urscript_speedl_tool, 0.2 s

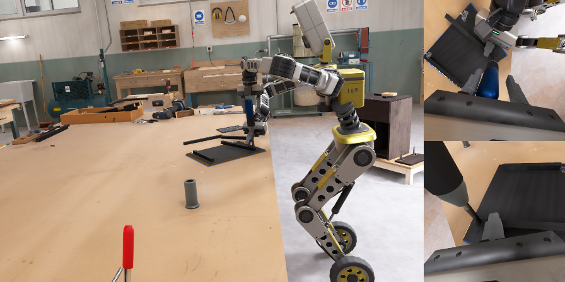R 129 483 1705, -46 57 -68, -83 0 56, 0. L 154 324 1681, 0 100 -1, 94 0 -35, 54. Base. Camera 521, -2 26 97, 100 8 0

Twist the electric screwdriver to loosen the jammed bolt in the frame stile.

speedl(in_tool([0.000, 0.000, 0.000, 0.00, 0.00, 0.00]), a=5) # right
rq_move(255) # right
speedl(in_tool([-0.002, 0.001, 0.001, 0.02, 0.01, 1.98]), a=5) # left
rq_move(131) # left
set_base([0.000, 0.000, 0.00])
